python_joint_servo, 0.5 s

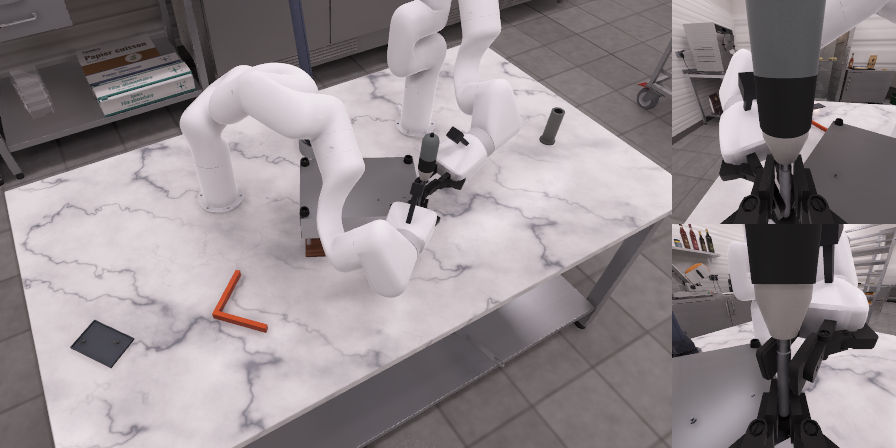R joints 39 50 -38 84 85 122 -138, 490 12 197, -64 75 -17, 76 65 -1, 10. L joints -5 3 17 139 101 68 -142, 479 37 236, 17 -97 -17, -99 -17 0, 19. Camera 1110 -552 1049, -58 33 -75, 49 87 0
right.servo_j([0.674, 0.875, -0.663, 1.466, 1.485, 2.129, -2.410])
right.gripper.move(0.010)
left.servo_j([-0.084, 0.051, 0.298, 2.424, 1.759, 1.182, -2.478])
left.gripper.move(0.019)

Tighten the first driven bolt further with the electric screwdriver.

right.servo_j([0.676, 0.875, -0.664, 1.468, 1.483, 2.126, -2.409])
right.gripper.move(0.000)
left.servo_j([-0.109, 0.202, 0.268, 2.242, 1.493, 1.334, -2.423])
